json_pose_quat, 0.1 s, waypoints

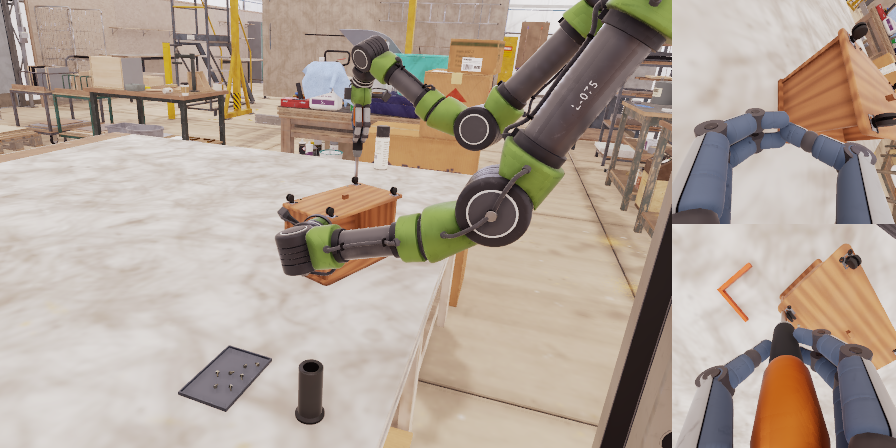R 636 -412 315, 1 2 -100, -51 86 1, 19, tips 0 -19 145, 12 18 146, -12 17 146. L 635 -12 129, 47 -67 -57, -39 -74 55, 0, tips 0 5 129, 12 -4 131, -12 -5 131. Base. Camera 247 913 565, 30 -89 -35, -94 -33 4
{"right": {"position": [0.636, -0.412, 0.315], "rotation": [0.005, -0.262, 0.965, 0.008], "gripper": 0.019, "thumb": [0.000, -0.019, 0.145], "index": [0.012, 0.018, 0.146], "middle": [-0.012, 0.017, 0.146]}, "left": {"position": [0.635, -0.012, 0.129], "rotation": [0.347, 0.880, -0.100, 0.309], "gripper": 0.000, "thumb": [0.000, 0.005, 0.129], "index": [0.012, -0.004, 0.131], "middle": [-0.012, -0.005, 0.131]}, "base": [0.000, 0.000, 0.000]}

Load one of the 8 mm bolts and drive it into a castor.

{"right": {"position": [0.636, -0.412, 0.302], "rotation": [0.006, -0.262, 0.965, 0.010], "gripper": 0.005, "thumb": [0.000, 0.001, 0.137], "index": [0.012, 0.000, 0.138], "middle": [-0.012, 0.001, 0.139]}, "left": {"position": [0.634, -0.011, 0.129], "rotation": [0.346, 0.881, -0.098, 0.308], "gripper": 0.001, "middle": [-0.012, -0.002, 0.129]}, "base": [0.000, 0.000, 0.001]}
